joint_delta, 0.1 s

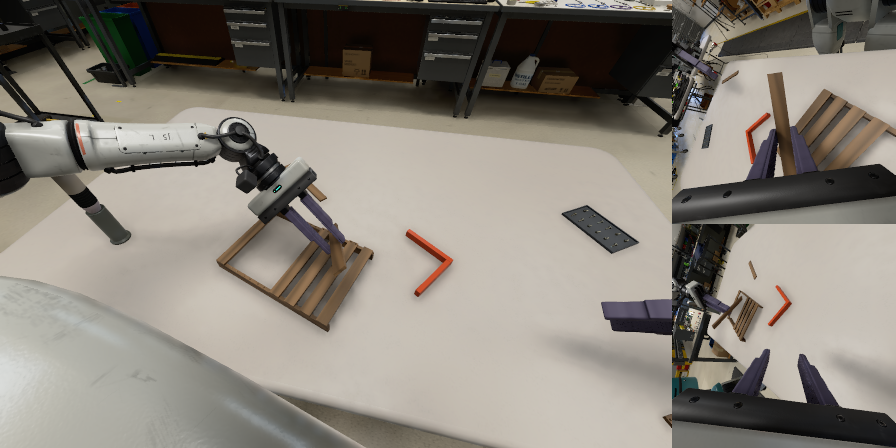R joints 84 68 -96 82 -42 71 -17, 474 -277 163, 0 74 -67, 30 -64 -70, 52. L joints 79 65 -96 97 -49 56 -127, 445 184 129, -1 -73 -69, -64 53 -55, 24. Torso joints 352. Base. Head 25 48. Camera 142 34 559, 61 29 -74, 43 -90 0

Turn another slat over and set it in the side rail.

R513494480457427524619500 L513497485497401527433476 T512 B500500500
